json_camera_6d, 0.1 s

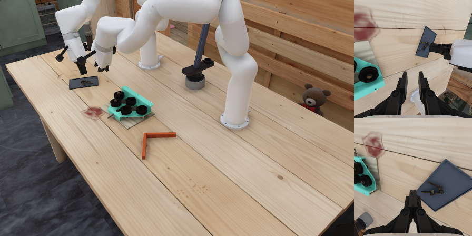R -464 -239 1450, 23 92 32, -71 -7 70, 0. L -346 -237 1323, -33 40 85, -53 -83 19, 23. Camera 810, 0 -79 -62
{"right": {"position": [-0.464, -0.239, 1.450], "rotation": [-0.665, 0.392, -0.635, -0.710, -0.067, 0.701], "gripper": 0.000}, "left": {"position": [-0.346, -0.237, 1.323], "rotation": [-0.781, 0.387, -0.490, -0.527, -0.829, 0.186], "gripper": 0.023}}

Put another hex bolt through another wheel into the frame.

{"right": {"position": [-0.464, -0.239, 1.450], "rotation": [-0.665, 0.392, -0.635, -0.709, -0.067, 0.702], "gripper": 0.016}, "left": {"position": [-0.346, -0.237, 1.323], "rotation": [-0.781, 0.387, -0.490, -0.527, -0.829, 0.186], "gripper": 0.023}}
